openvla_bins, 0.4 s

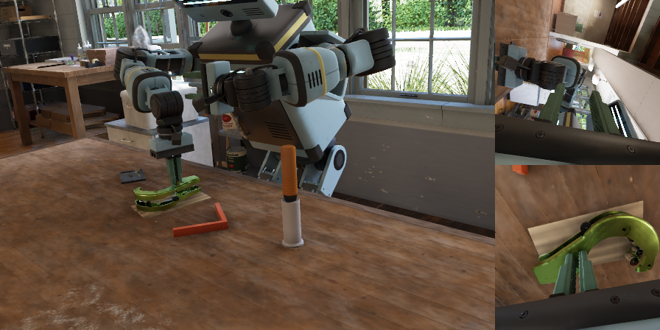R -199 38 1387, 7 95 30, -84 22 -50, 7. L -134 -185 1162, -70 -16 70, -8 -95 -30, 38. Base. Camera 1264, -7 -95 -30

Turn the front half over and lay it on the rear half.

130 130 127 130 128 128 0 128 128 128 128 128 128 88 128 128 128
